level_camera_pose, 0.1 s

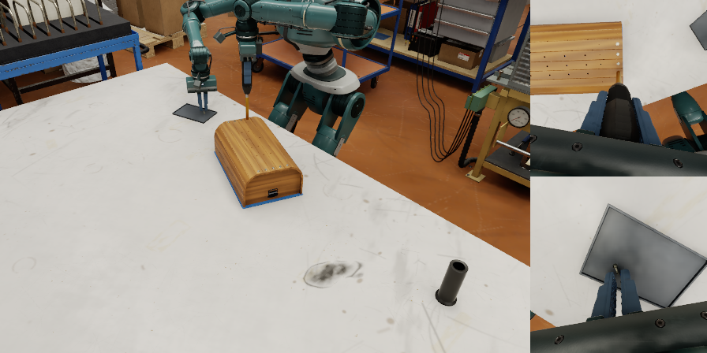R -229 801 1511, 0 100 0, -98 0 -20, 8. L -48 563 1264, 0 100 0, -10 0 100, 31. Base. Camera 1586, 1 60 80, 100 -1 0
R443700628500600500402500480008 L488641566500600500490500600031 B500500500

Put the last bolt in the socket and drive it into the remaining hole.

R443700628500600500402500479009 L488641566500600500490500600000
